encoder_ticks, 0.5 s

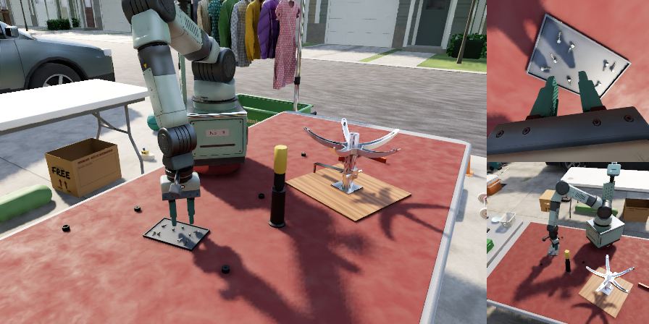R joints 127 56 22 114 -57 22 -152, -137 -432 40, 0 0 -100, -100 -5 0, 34. Camera -134 -1239 548, 18 90 -40, 98 -19 1
3491,2684,2298,3344,1398,2297,323,34

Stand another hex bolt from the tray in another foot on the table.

3483,2694,2287,3337,1398,2288,339,12
